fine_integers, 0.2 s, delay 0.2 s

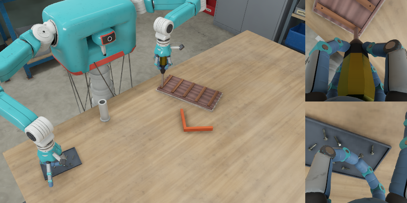R 469 -493 25, 0 0 -100, -58 -81 0, 0, tips 0 -5 111, 86 0 116, 0 6 111, -86 0 116. L 379 157 152, 1 0 -100, 100 8 1, 26, tips 0 21 120, 21 0 121, 0 -18 120, -19 0 120. Base. Camera 1157 -585 903, -55 48 -68, 66 75 0
46866,-49330,2526,-29898,9640,5,0,0,-496,11071,8592,0,11643,0,613,11073,-8577,0,11589,37856,15746,15219,21205,23072,79,2615,0,2122,12032,2118,0,12130,0,-1833,12027,-1853,0,12031,0,0,0

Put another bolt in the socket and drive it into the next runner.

46901,-49321,2502,-29903,9642,13,0,0,-309,10952,8583,0,11651,0,318,10861,-8586,0,11580,37833,15831,14652,21227,23080,59,1157,100,-180,10629,-1782,300,9130,600,1477,9536,1447,300,9631,-3,0,0
